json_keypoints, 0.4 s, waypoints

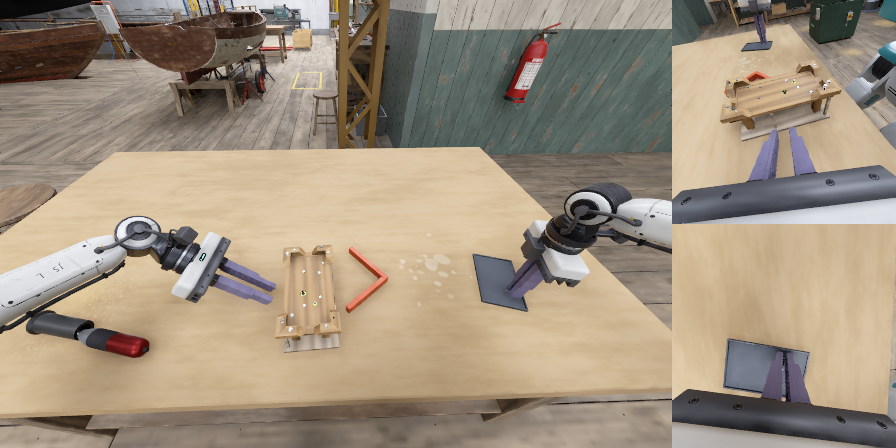R 446 -438 775, 0 0 -100, -97 26 0, 6. L 441 140 804, -7 -76 -64, -100 9 0, 20. Base. Camera 153 -3 1276, 73 -2 -68, -3 -100 0
{"right": {"points": [445.5, -437.6, 895.1, 458.2, -441.4, 775.2, 433.1, -434.6, 775.1]}, "left": {"points": [449.1, 231.6, 881.3, 421.0, 142.1, 803.9, 461.1, 138.5, 803.9]}, "base": [0.0, 0.0, 0.000]}

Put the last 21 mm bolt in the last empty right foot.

{"right": {"points": [447.0, -431.2, 897.3, 456.7, -434.3, 777.3, 437.4, -429.1, 777.3]}, "left": {"points": [449.1, 231.8, 881.6, 421.0, 142.2, 804.2, 461.1, 138.7, 804.2]}}
